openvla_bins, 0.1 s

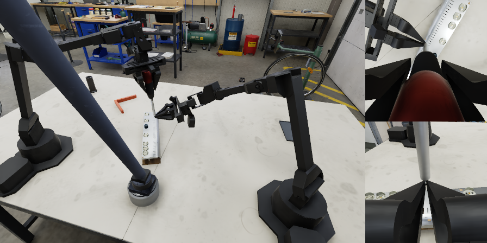R -104 -20 774, -92 37 11, -14 -59 79, 2. L -124 -124 693, 8 81 59, -84 36 -39, 35. Camera 571, 1 -80 -60

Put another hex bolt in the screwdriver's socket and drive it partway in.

128 128 128 128 128 128 0 128 128 128 127 120 122 91
